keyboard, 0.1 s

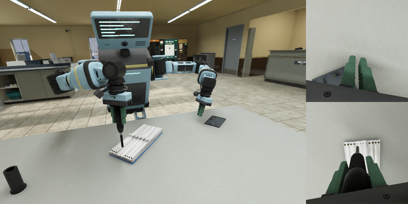R -155 272 572, -2 100 -5, -93 0 36, 34. L 291 406 904, -24 97 -9, -26 2 96, 8. Base. Camera 474, -1 32 95, 100 4 0

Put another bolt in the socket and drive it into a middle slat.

R> x34 L> d20 f1 w11 i1 q2 l2
